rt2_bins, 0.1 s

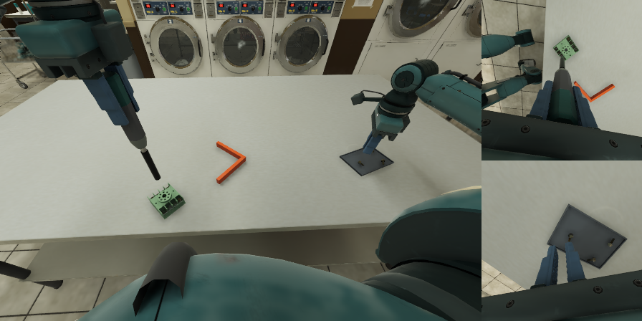R 382 -515 87, -1 -2 -100, 74 -68 0, 13. L 412 75 300, -1 -2 -100, 94 -35 0, 28. Base. Head -17 46. Camera 106 -24 455, 66 -21 -72, -30 -95 0

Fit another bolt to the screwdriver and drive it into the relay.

0 127 123 124 130 128 108 224 128 128 128 128 128 128 255 128 128 128 128 128
